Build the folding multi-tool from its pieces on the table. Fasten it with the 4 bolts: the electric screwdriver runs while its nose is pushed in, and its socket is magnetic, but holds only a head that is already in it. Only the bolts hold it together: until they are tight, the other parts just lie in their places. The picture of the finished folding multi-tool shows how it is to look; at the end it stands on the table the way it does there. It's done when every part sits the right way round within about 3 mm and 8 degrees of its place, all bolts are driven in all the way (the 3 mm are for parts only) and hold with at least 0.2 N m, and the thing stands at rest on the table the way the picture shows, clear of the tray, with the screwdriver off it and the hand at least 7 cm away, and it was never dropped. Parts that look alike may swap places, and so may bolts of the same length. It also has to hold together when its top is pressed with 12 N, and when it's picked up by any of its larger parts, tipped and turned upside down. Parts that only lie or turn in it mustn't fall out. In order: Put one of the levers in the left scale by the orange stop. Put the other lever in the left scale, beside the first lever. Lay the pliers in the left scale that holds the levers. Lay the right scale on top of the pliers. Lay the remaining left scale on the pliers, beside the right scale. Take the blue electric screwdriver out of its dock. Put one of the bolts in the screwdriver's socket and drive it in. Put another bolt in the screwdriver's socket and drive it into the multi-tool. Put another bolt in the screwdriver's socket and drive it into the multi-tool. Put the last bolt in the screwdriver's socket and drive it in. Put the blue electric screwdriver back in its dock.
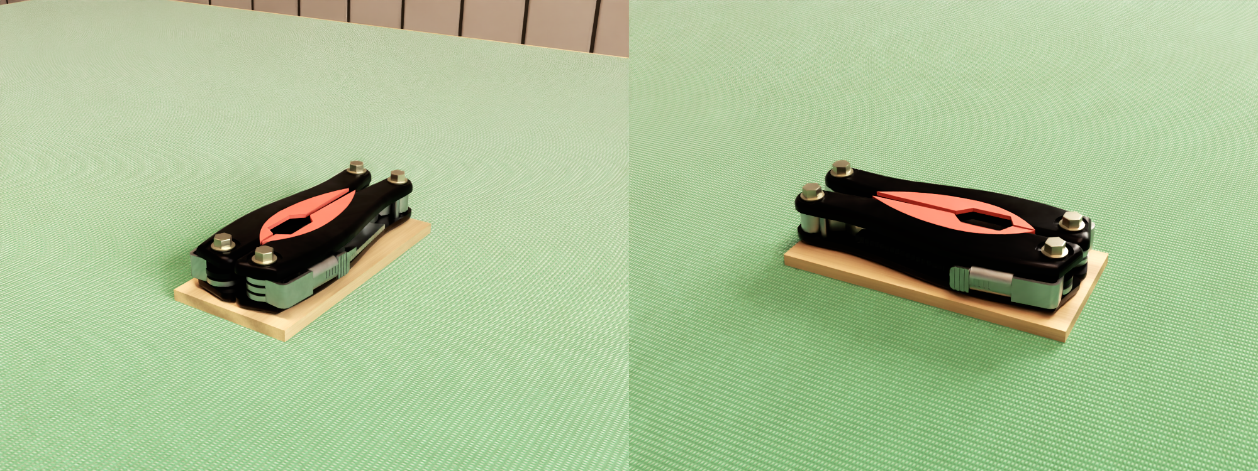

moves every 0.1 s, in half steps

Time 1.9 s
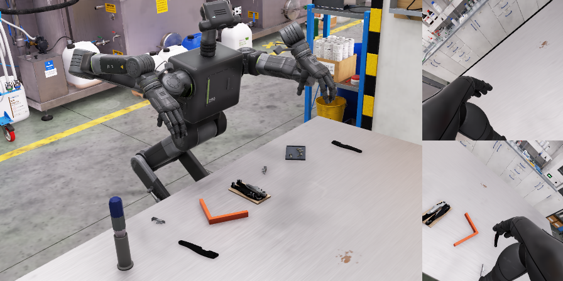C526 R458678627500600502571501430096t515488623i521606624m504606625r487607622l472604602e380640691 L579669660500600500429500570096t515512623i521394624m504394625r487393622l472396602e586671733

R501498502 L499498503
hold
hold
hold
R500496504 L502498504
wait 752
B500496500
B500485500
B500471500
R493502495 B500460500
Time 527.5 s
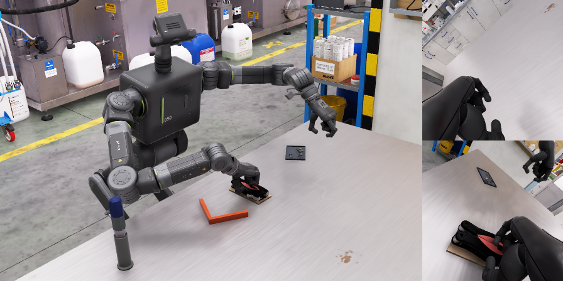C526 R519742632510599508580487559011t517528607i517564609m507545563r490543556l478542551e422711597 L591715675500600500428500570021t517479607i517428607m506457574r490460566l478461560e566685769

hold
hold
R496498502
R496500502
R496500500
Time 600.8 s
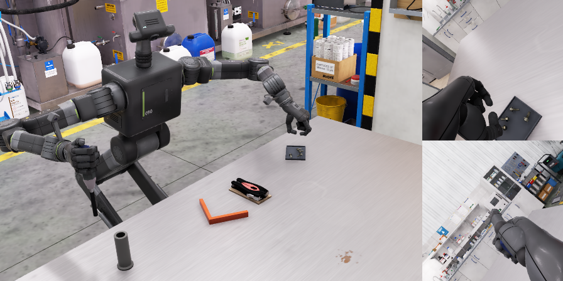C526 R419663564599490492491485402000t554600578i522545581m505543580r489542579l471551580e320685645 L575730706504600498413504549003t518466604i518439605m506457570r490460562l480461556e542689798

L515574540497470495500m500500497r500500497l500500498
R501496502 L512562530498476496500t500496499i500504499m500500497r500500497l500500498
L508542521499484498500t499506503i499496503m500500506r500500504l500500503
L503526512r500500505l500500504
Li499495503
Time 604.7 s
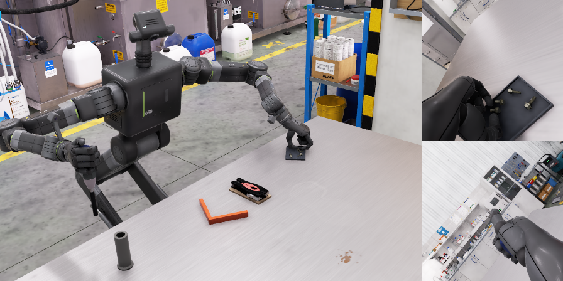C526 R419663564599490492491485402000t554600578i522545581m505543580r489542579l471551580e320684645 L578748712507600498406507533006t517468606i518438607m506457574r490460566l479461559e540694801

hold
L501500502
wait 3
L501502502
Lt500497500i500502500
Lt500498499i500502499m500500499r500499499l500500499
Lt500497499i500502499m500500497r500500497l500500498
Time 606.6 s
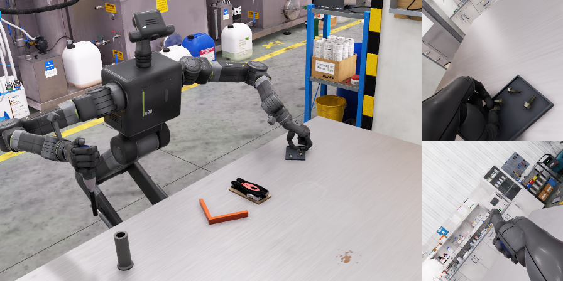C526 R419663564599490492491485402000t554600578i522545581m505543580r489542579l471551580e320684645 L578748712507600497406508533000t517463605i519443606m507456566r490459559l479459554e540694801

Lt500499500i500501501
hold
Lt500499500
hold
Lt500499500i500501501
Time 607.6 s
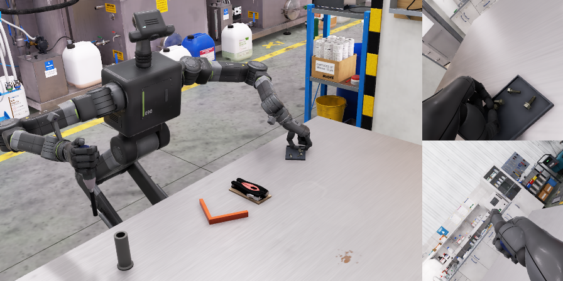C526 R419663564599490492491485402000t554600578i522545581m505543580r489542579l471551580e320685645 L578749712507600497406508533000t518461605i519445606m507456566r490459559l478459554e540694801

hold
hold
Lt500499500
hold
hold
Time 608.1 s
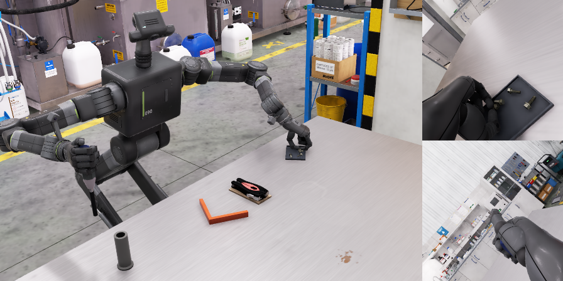C526 R419663564599490492491485402000t554600578i522545581m505543580r489542579l471551580e320685645 L578749712507600497406508533000t518461605i519445606m507456566r490459559l478459554e540694801

hold
Le471586499
L499504503t500498499i500502500
Lt501496498i501504499m500500499r500499498l500500499
L503504510500498500500m500499498l500499498
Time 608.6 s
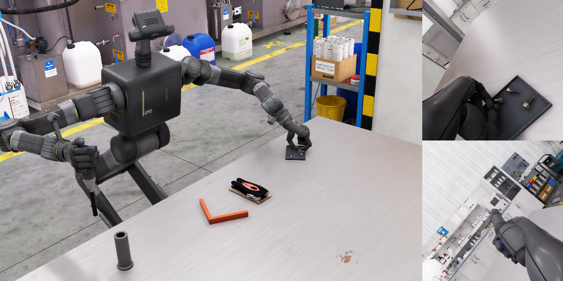C526 R419663564599490492491485402000t554600578i522545581m505543580r489542579l471551580e319685645 L578748712507600497406507533000t518461605i519445606m507456566r490458558l478459553e536705800

L502502504i501504499r500499498
Lt500495498m500499498r500499498l500499498
hold
Li500504498
hold
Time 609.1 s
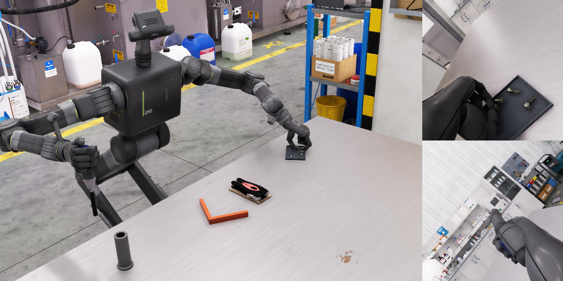C526 R419663564599490492491485402000t554600578i522545581m505543580r489542579l471551580e320685645 L578748712507600497406508533000t518460605i519445607m507455563r490457556l478458551e536705801

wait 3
Lm500500499
hold
Le491528495
hold
hold
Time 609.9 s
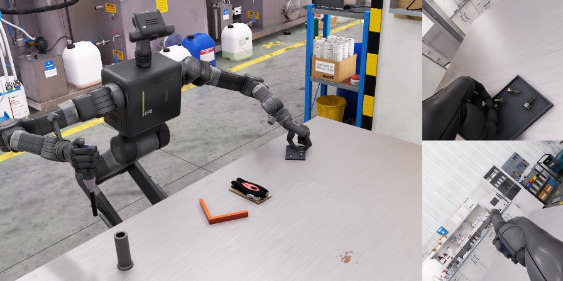C526 R419663564599490492491485402000t554600578i522545581m505543580r489542579l471551580e320685645 L578748712507600497406508532000t518460605i519445607m507455562r490457556l478458551e535708800

hold
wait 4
Li501505498
hold
hold
hold
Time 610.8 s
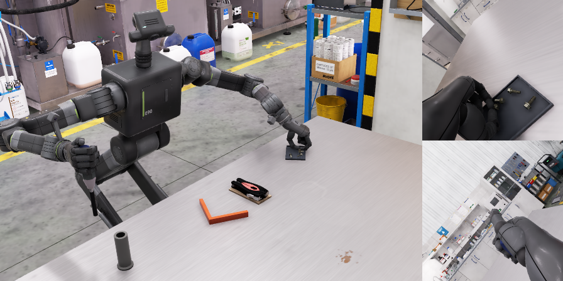C526 R419663564599490492491485402000t554600578i522545581m505543580r489542579l471551580e320685645 L578748712507600497406508532000t518460605i519446607m507455562r490457556l478458551e535708800

hold
hold
hold
hold
hold
hold
hold
hold
hold
hold
hold
hold
hold
Li501505497
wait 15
Lt501496499
hold
hold
hold
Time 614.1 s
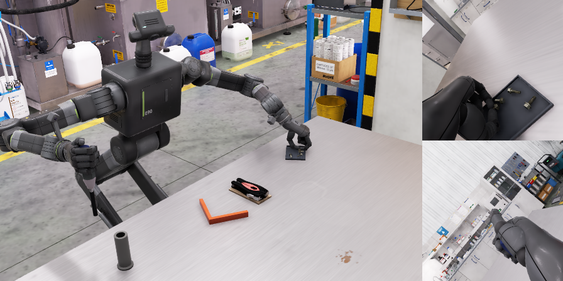C526 R419663564599490492491485402000t554600578i522545581m505543580r489542579l471551580e320685645 L578748712507600497406508532000t518460605i519446607m507455562r490457556l478458551e535708800

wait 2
R504500509497498504500 L501498502
R509506518495494504500 L501490502
R519514535490488507500 L496478500500504500500
R528522553486482509500 L489470501500510500500
R534530570481478511500 L479466501500518500500
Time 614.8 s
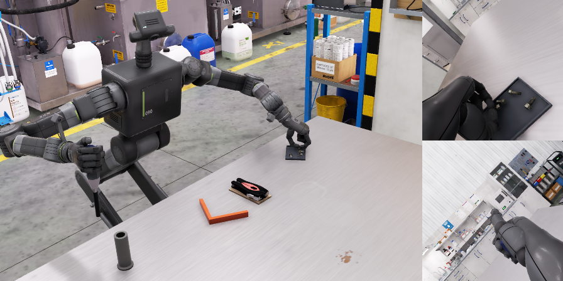C526 R422666571600493500499479402000t554600578i522545581m505543580r489542579l471551580e320692646 L577745712507600497407508535000t518460606i519446607m507455562r490457556l478458551e535707801

R540538583478474515500 L470466503501526502500
R546540587478470515500 L461470503501532502500
R550542589478470515500 L454476502500536500500
R551540587476470516500e520550506 L451482499502540499500
R551540588476470516500e519536502 L451484499503540501500
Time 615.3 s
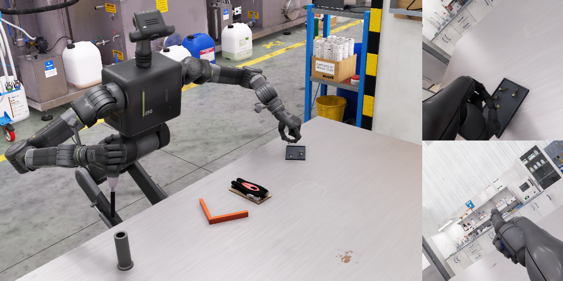C526 R433677593597507524525463411000t554600578i522545581m505543580r489542579l471551580e325709649 L567738712506600496420507560000t518460606i519446607m507455562r490457556l478458551e534700807

R551540588476470514500e516526497 L453486494501540502500
R551544587476470514500 L455490489501540502500
R551542584476470516500 L458488482501540502500
R552540586476470516500e514500478 L459486480501540502500
R551538587476470516500e511488472 L460488477501540502500
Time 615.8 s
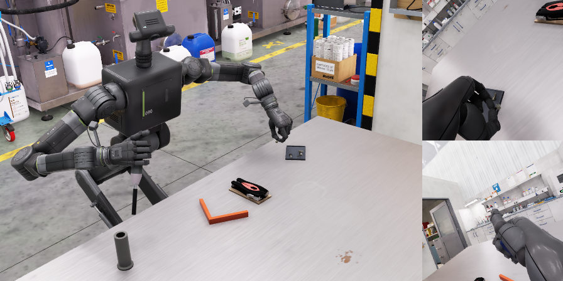C526 R446689616586524545551451430000t554600578i522545581m505543580r489542579l471551580e329714647 L555735708504600496446505584000t518460606i519446607m507455562r490457556l478458551e534696810

R548534586476472514500 L460492477501540502500
R550534585474470515500e518472454 L460494473500540500500
R555540582475470517500 L460498468502540499500
R558540583476472516500 L463498465503540501500
R559538585476472514500 L467498463501540502500
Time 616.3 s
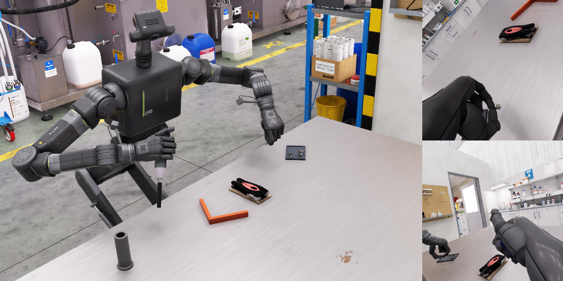C526 R459700638568544559572447456000t554600578i522545581m505543580r489542579l471551580e335708635 L545734701503600497478504598000t518460606i519446607m507455562r490457556l478458551e537700804

R553538588476472514500i500499497e560484440 L470500461501540502500
R552534590476472514500 L472502460500540500500
R552534595476472514500 L473502458500540500500
R552534590474472515500m500500496 L475504457501540502500
R551536588474472515500r500500497 L480504454503540501500
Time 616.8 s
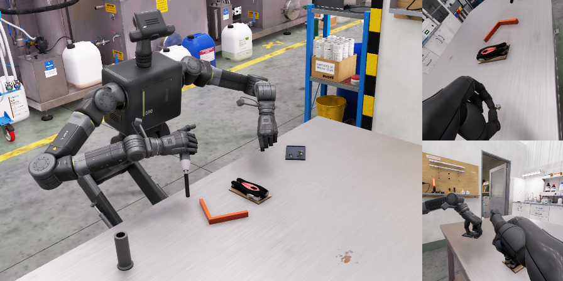C526 R472711661546563563586450488000t554600578i522545580m505543580r489542579l471551580e355711622 L538735690501600497514503599000t518460606i519446607m507455562r490457556l478458551e539706791

R553536588476472514500 L484508452502540499500
R554536589475472512500 L487508451500540500500
R552534590475472512500 L488510452500540500500
R550534591475472512500 L491510453500538500500
R552536590475472512500 L492512455500538500500
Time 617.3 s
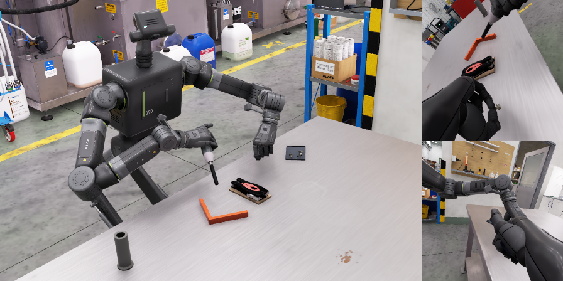C526 R484722683522579557590461519000t554600578i522545580m505542580r489541579l471551580e386722620 L535738678500600498547501588000t518460606i519446607m507455562r490457556l478458551e541710773

R553540592475472512500 L495512453502540499500i501506496
R550542591475472512500 L502514453502540499500
R548542590475472512500 L503518452502538499500
R543540586475472512500 L503522456500536500500
R540538578478476510500 L502524463500530500500
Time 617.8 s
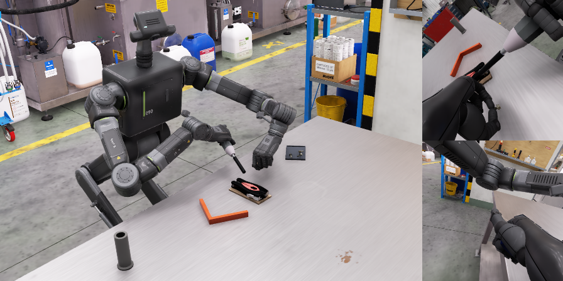C526 R497734705498591542585479548000t554600578i522545580m505542580r489541579l471551580e419724628 L535743666499600500574501567000t518460606i519446607m507455562r490457556l478458551e540710753

R537538569482480509500e587482538 L503524474499522498500
R529538551487486504500 L501520484499514498500t499497498
R519534531490492503500 L500518491
R507524514496496500500 L500512496502502499500
R502516504 L499508498
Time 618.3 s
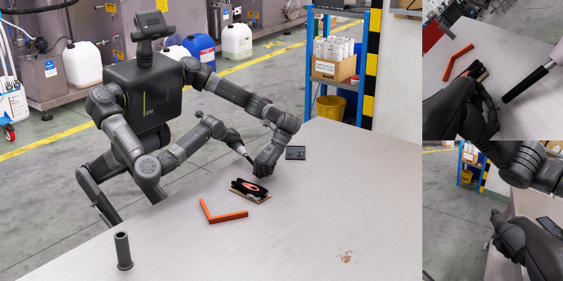C526 R503744716488594533579489560000t554600578i522545580m505542580r489541579l471551580e433722636 L536749662499600500581500558000t517461605i519446607m507455562r490457556l478458551e538711746

R500508500
R499502498498502496500 Lt501496499i501505497
hold
R497494499496500497500
hold
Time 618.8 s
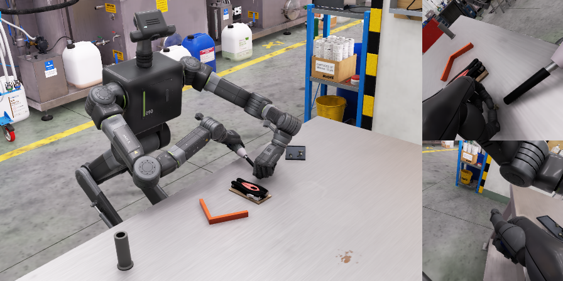C526 R503746716490594532579488560000t554600578i522545580m505542580r489541579l471551580e432723637 L536749662500600501581500558000t517461605i519446607m507455562r490457556l478458551e538711746

hold
hold
hold
hold
hold
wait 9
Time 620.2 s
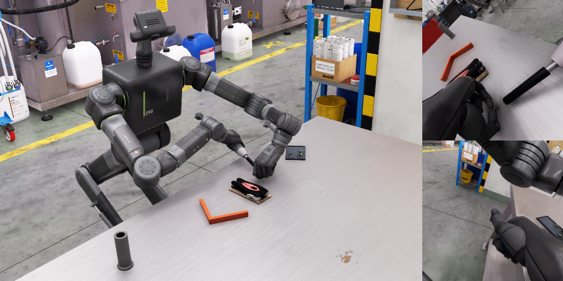C526 R503746716490594532579488560000t554600578i522545580m505542580r489541579l471551580e433723637 L536749662500600501581500558000t517461606i519446607m507455562r490457556l478458551e538711746

hold
hold
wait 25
R496498497498498496500
R496500491
R494502487498496496500
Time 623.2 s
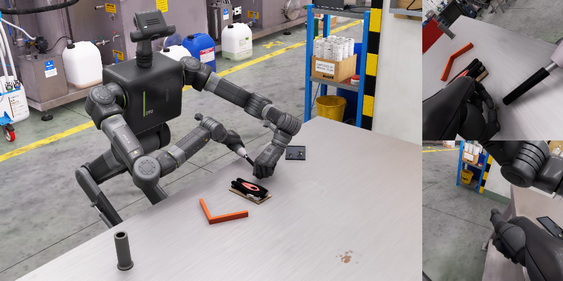C526 R503746715490594532579488561000t554600578i522545580m505542580r489541579l471551580e432723636 L536749662500600501581500558000t517461606i519446607m507455562r490457556l478458551e538711746

R493502486496494497500
R495502485496494497500
R494504483496494497500
R494502483498496496500
R497502488 L498498501
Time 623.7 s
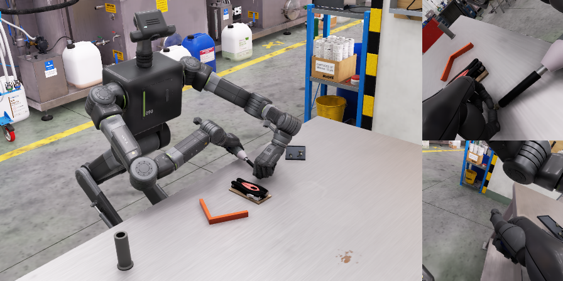C526 R502748711490595530575487564000t554600578i522545580m505542580r489541579l471551580e429723634 L536749662500600501581500558000t518461606i519446607m507455562r490457556l478458551e538711746

R501498493
R503498496
R502496495
R502496495
R501496493
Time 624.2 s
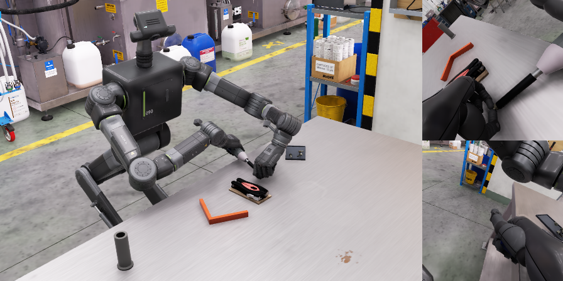C526 R503749710490595531575487564000t554600578i522545580m505542580r489541579l471551580e429723634 L536749662500600501581500558000t518461606i519446607m507455562r490457556l478458551e538711746

R505498491
R506498488
R506498488
R506498488
R506498488
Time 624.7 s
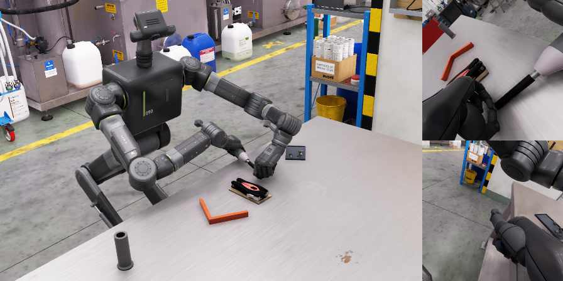C526 R504749709491595530575487565000t554600578i522545580m505542580r489541579l471551580e429723634 L536749661500600501581500558000t517461606i519446607m507455562r490457556l478458551e538710745

R504498489
R502496490 Lt502495498
hold
hold
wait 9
R500496496
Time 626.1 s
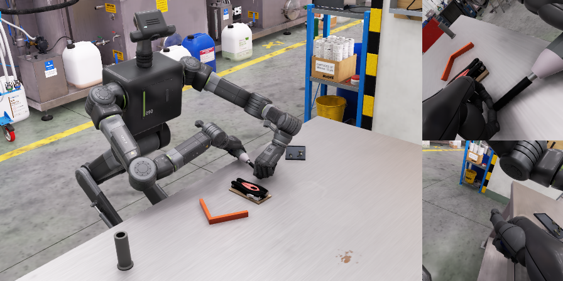C526 R504749708491595530575487565000t554600578i522545580m505542580r489541579l471551580e429722634 L537749661500600501581500558000t517461605i519446607m507455562r490457556l478458551e538710745

R497494499
R496494502
R496494502 L495500503t502497499i501504498
Lt500499500i500501500
Lt500501500i500499500
Lt500502500i500498500
